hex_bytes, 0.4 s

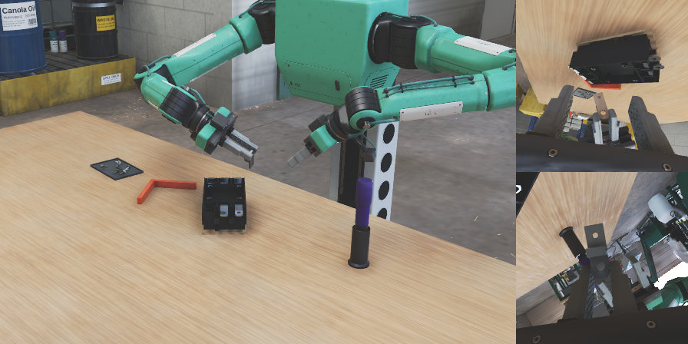R -14 531 1479, 84 47 -27, 48 -41 78, 17. L 105 525 1425, -58 69 42, -55 4 -83, 58. Camera 1479, 0 37 93, 100 -1 0

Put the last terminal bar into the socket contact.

84066F79686EAB4A5BFFF92487A5A2821AAAA4B791
